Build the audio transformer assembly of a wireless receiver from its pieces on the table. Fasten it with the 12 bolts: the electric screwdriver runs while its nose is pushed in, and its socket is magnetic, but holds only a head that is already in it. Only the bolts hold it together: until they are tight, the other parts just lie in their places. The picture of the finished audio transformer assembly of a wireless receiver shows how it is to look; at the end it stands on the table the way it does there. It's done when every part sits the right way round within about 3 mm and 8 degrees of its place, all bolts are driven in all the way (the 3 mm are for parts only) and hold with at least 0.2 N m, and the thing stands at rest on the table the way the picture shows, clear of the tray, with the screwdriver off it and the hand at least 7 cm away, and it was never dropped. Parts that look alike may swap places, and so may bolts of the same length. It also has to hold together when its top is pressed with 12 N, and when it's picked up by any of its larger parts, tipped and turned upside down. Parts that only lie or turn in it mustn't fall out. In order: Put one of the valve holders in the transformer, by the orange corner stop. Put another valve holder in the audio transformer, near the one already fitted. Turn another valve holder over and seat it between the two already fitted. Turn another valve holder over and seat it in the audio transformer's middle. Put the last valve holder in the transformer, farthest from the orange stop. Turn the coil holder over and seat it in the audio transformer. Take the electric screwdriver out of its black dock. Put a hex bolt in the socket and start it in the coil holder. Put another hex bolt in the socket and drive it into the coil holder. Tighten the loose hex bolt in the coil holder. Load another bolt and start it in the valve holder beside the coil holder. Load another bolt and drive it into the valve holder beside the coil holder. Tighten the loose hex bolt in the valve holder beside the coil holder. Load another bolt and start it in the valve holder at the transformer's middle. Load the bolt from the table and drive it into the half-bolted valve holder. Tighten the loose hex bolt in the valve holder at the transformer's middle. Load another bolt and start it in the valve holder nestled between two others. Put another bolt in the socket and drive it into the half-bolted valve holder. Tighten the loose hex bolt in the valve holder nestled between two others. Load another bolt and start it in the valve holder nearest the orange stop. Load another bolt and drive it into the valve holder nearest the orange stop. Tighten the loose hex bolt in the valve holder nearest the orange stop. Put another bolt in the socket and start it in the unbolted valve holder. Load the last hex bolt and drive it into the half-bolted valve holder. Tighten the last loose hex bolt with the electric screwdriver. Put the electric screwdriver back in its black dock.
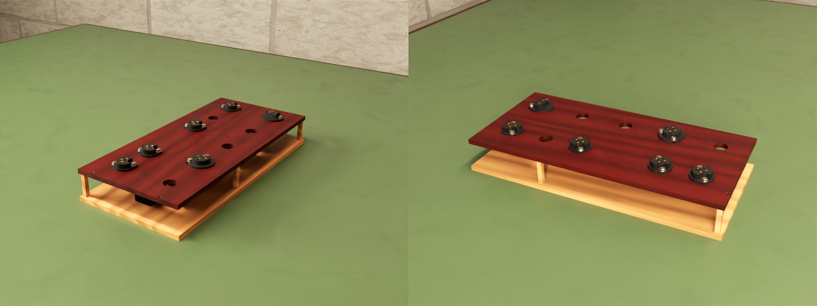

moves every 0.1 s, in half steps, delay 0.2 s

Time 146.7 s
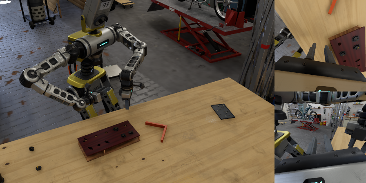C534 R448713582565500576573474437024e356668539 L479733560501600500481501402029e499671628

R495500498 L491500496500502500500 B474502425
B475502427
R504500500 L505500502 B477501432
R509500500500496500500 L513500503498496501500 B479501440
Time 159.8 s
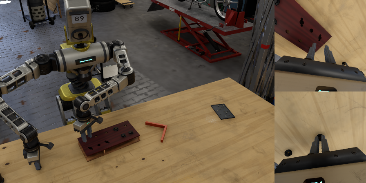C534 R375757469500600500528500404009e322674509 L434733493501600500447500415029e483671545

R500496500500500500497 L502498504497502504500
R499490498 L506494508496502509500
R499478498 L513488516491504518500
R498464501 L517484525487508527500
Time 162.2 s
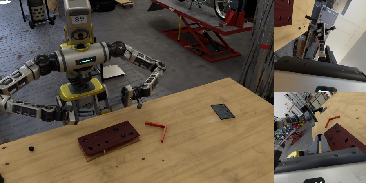C534 R441707518586525545531544416009e323679509 L459701530412501453507401486034e532702624

R535480529514502479500
R522486518509500487500
R512492510505500493500
hold
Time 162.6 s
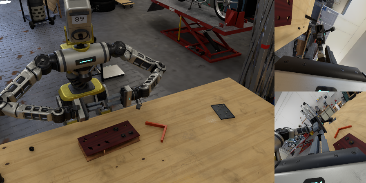C534 R451701525589502546539549422009e330691508 L458701530411500454507401486034e531703623

hold
hold
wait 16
L496500497
L490500494503500501500
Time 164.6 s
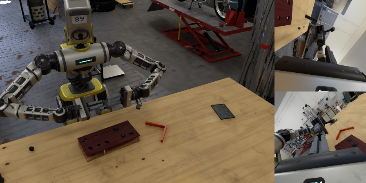C534 R452701526589500546540550423009e331693508 L458701530411501454507401486034e531703623

L484500490
L480500488504498503500
L484498490505498502500
L488498495
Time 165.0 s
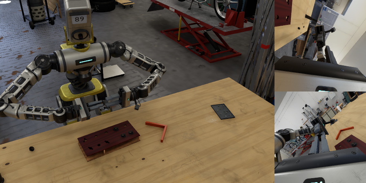C534 R452701526589500546540550423009e331693508 L455701528412501453507401485034e531704621

L495500498
hold
hold
hold
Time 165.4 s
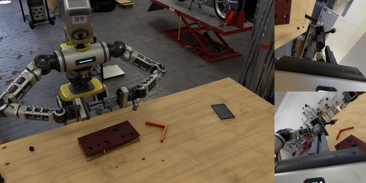C534 R452701526589500546540550423009e331693508 L453701527412501453508402483034e531704619

hold
hold
hold
hold
hold
hold
hold
L500500500500500500482
hold
hold
hold
hold
L500500500500500500494
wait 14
R500500500500500500515
hold
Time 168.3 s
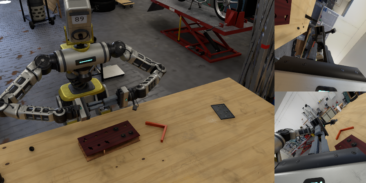C534 R452701526589500546540550423009e331693508 L453701527412501453508402483021e531704619

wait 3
R497500499
R489500496
R475500490 L503500501
R462504483499500503500 L505502502501500497500
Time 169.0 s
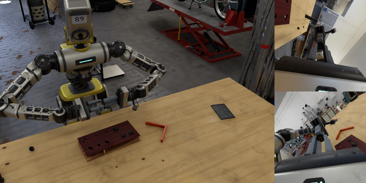C534 R451701526589500546540550423024e331693508 L453701527412501453508402483021e531704619

R449510479498498510500 L509508500505500493500
R442518478497498517504e461452515 L510514497512500487500
R438526475494496528500 L507522492519500479500
R438532475492496538497 L504530485524500472500
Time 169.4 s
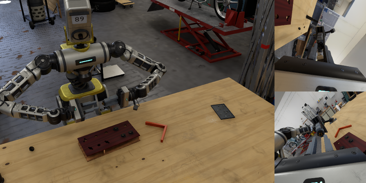C534 R444702523588503546539551423024e325689511 L454702527412504453506402481021e532703619

R442538478489496546500 L502538477529498465500
R445542483488494551500 L500540473534496461500
R445544485488494553500 L499540471535494458500
R445544483489496555500 L496540470535494458500
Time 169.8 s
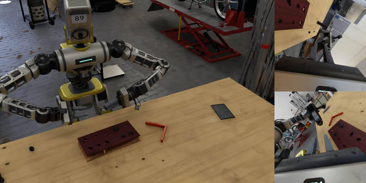C534 R430709518583529548527555421025e318677513 L455708524415529455487407465021e536692612

R442542482488498555500 L498540470533492459500
R440540483487498554500 L501538470532492457500
R440538483487498554500 L502536472532490457500
R442536482487498554500 L502536472531490455500
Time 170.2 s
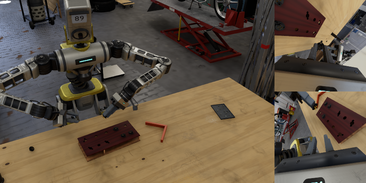C534 R418718514563563546507554416025e317672513 L455717517432563464463427442021e536681595

R440536483487498554500 L503536474529490456500
R439536481485498555500 L504534473529488456500
R439536481485498555500 L504534473527488455500
R441534480484500553500 L503534474526490458500
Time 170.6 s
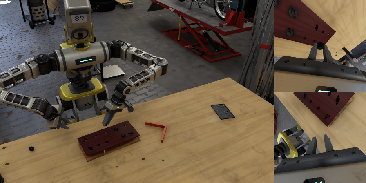C534 R405726510532587539488544411025e319671511 L455725511459589478449458425021e528673575

R441532480484500553500e532496475 L501536479521490465500
R439530481484498553500 L501540484515492472500
R439528481484498553500 L502542490510496479500
R437526482484500553500 L498542496507498487500
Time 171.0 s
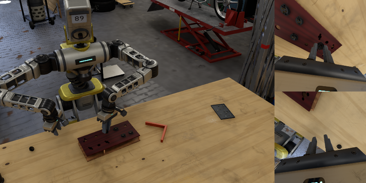C534 R392734506494596528474525407025e325670506 L456733506489599495448490415021e513668559

R438526484483500551500 L497536499504498494500
R439526486482498549500 L500530500
R443526488484498544500e530508485 L501520502
R446528491488498535500e525498487 L501510502
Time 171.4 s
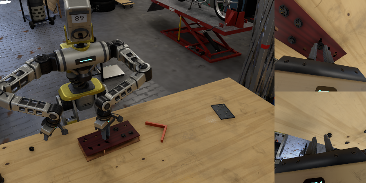C534 R378740502457589516469502405025e332672502 L456741505500600501449501414021e506671554

R451532491492498524500 L500504500
R455534496495500516500
R464534500497500508500
R473528500
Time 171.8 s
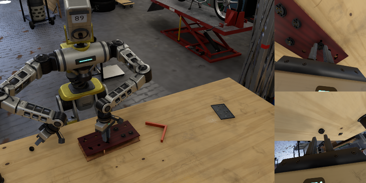C534 R366746499435576507472485405025e337673500 L456744505500600500449500414021e506672555

R480520501
R487514502
L502500499
hold
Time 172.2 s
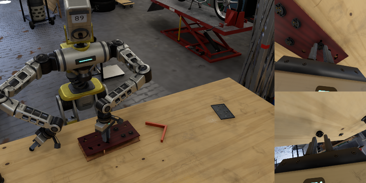C534 R360752499432573506472483405025e335676501 L456744505500600500449500414021e506673554

R500500500
hold
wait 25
L500504500497500499500
L502506499
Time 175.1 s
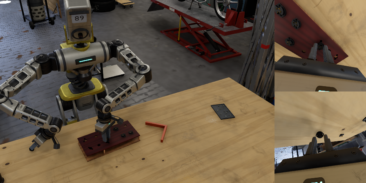C534 R359753500432573506472483405025e334676501 L456744505500600500449500414021e506673555

L502510499
L502510499
L500510500
L500510500
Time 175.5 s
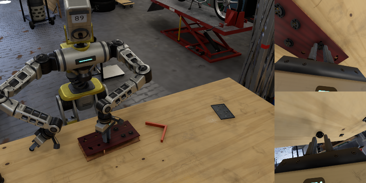C534 R359753500432573506472483405025e334676501 L457746504501600499449500414021e506673555

L500510500
L500508500
hold
hold
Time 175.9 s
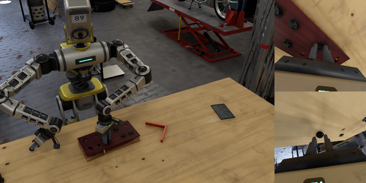C534 R359753500432573506472483405025e334676501 L457748504501600499449500414021e505674555

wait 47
R498502501
R496504502
R492510502
R487516502499500498500
R487514502
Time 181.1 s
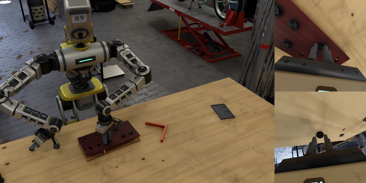C534 R358753500432573506472483405025e334676501 L457748504501600499449500414021e505674555

R490510503499500498500
R496506500
hold
hold
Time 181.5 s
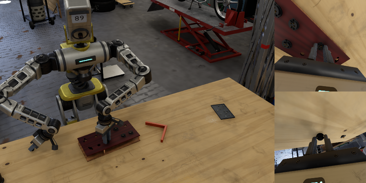C534 R356756500433574506472483406025e332677502 L457748504501600499449500414021e505674555

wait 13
R500500500500500500487 L498504501500500500514
L498504501500500500508
L500500500
hold
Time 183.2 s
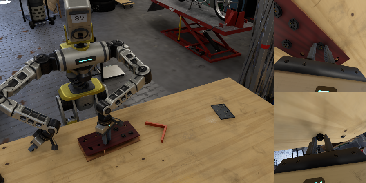C534 R356756500433574506472482406017e332677502 L457748504501600499449500414035e505674555

R500500500500500500494
R500496500 L500496500
R499486498 L500490500
R497470499 L500480500
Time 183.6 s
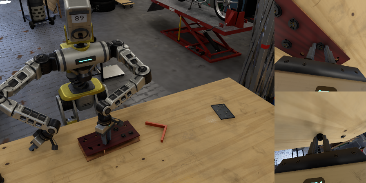C534 R356756500433574506472483406017e332677502 L457748504501600499449500414029e505675555

R500456500 L503468501
R508446498495504498500 L507456505
R519442497491510496500 L515448512
R534450496486518494500 L530446523
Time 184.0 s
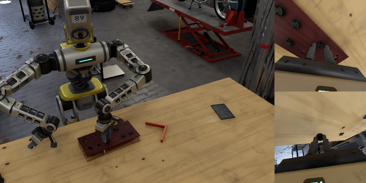C534 R356750500434574506472482406017e330674503 L457744505501600499449500414029e506672555

R551460495479524490500 L544448534
R566474494475532486500e527488482 L560456544e557464547
R578486494470540481500 L569464553
R584494494470544481500 L576470558
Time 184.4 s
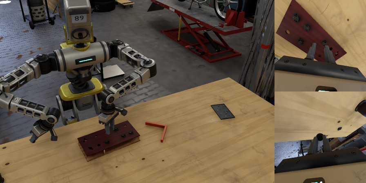C534 R363739499438579505460474412017e330671503 L463732509501600499449499414029e514666560

R587498494470544481500 L581472558
R582500494472546480500 L582476557503500501500
R579498492474546479500 L579476554
R578494490478548479500 L564480548
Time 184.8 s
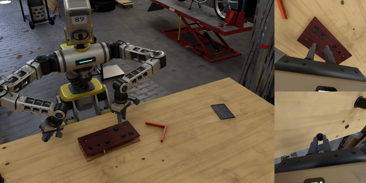C534 R381737498451587504431465436017e338670498 L479725521501600499449499414029e528660575

R580492491478548479500 L551484539
R583494492480550479500 L536490527
R586494493483550479500 L521494516
R586492493486550480500 L510498506
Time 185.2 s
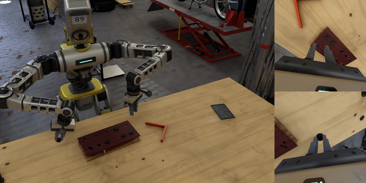C534 R398736496466594503409468472017e346671496 L493721532500600499449499414029e536659590

R584492494487550479500
R581492493489552479500e535500494 L500500500
R577494493491550478500
R571502494493544481500
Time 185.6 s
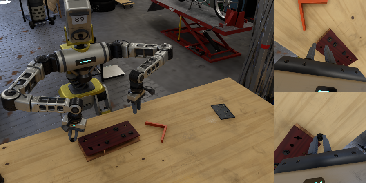C534 R417735495482598502402482511017e355672493 L496720534500600499449500414029e537659594

R558512495495538485500
R542522499496528488500
R527530500498518492500
R513534500500508496500
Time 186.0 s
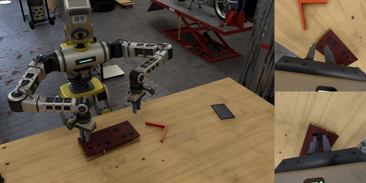C534 R432735493496600500410496544017e363674492 L496720534500600500449500414029e537659593

R504532500
R500522500
R500514500
R500506500
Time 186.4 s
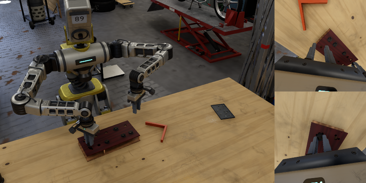C534 R436742493500600500414500551017e365678493 L496720534500600500449500414029e537659593

R500502500
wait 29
R501502502
R503504501499500498500
R504508500
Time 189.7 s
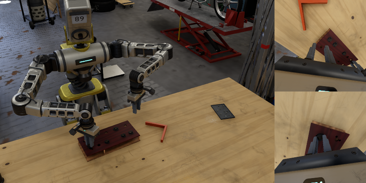C534 R436744493500600500414500551017e365679493 L496720534500600500449500414029e537659593

R504510500
R503510501
R500510500
R500510500
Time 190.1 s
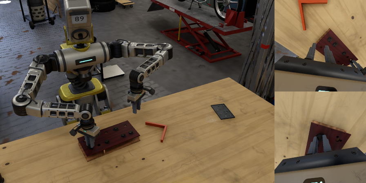C534 R437745493500600500414501551017e365679493 L496720534500600500449500414029e537659593

R500510500
R500508500
R500506500
hold
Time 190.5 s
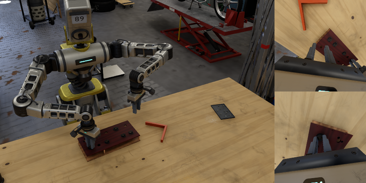C534 R437747494500600500414501551017e365680493 L496720534500600500449500414029e537659593

hold
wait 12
R498502501500500500515
R498502501500500500508
hold
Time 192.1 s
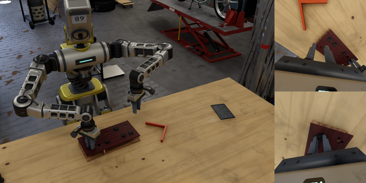C534 R437748494500600499414501551017e366681493 L496720534500600500449500414029e537659593

hold
hold
R500496500
R500490500
R500478500
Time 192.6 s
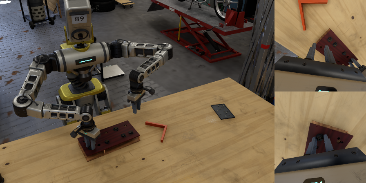C534 R437748494500600499414501551025e365681493 L496720534500600500449500414029e537659593

R497466499
R491456500500494500500
R484452499500488500490
R469456496500480500500
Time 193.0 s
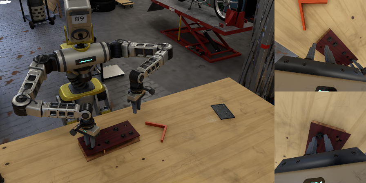C534 R436744494501600499414501551025e365679493 L496720534500600500449500414029e537659593

R452466493500470500500
R435484495500460500500e436480510
R423500494500452500500
R417506490500446500500
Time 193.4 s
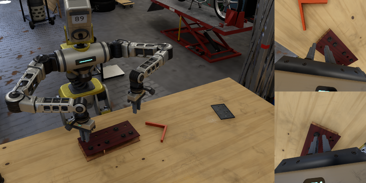C534 R430734493501600499407501538015e357674493 L496720534500600500449500414029e537659593

R412506490501444502500
R411502489501444502500
R412502490500444500500
R415502491500444500500
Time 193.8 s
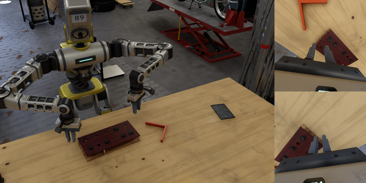C534 R412735491501600499400501499015e340672498 L496720534500600500449500414029e537658593

R416502493499444503500
R415502491499444503500
R410504489500444500500
R408506490500444500500
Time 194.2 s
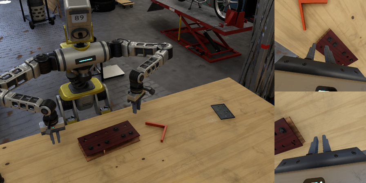C534 R393735489501600500409501459015e324670507 L496720534500600500449500414029e537658593

R409508492500442500500
R411508493501442502500
R413508492499444503500
R414508489498444501500e465496556
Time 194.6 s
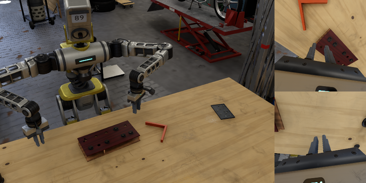C534 R373736487501600500434501425015e310667520 L496720534500600500449500414029e537658593

R413508488500444500500
R414504489500444500500
R414500489500444500500
R413502492501444502500e483496542
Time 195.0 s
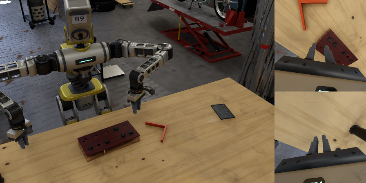C534 R354738485501600500470500404015e302666532 L496720534500600500449500414029e537659593

R412502490501442502500 Le499498498
R412502490500442500500e488496533
R414506489498446501500
R427516492500452500500
